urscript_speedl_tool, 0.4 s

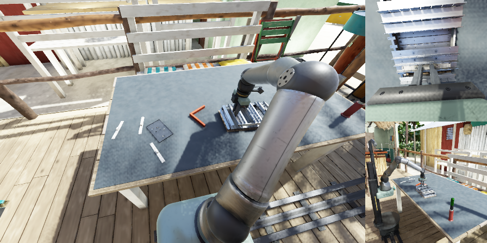R 311 552 581, -1 100 0, 12 0 -99, 17. Base. Camera 629, 0 74 67, 100 0 0

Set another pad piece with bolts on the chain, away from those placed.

speedl(in_tool([0.000, 0.000, 0.000, 0.00, 0.00, 0.00]), a=5)
rq_move(181)
set_base([0.000, 0.000, 0.000])
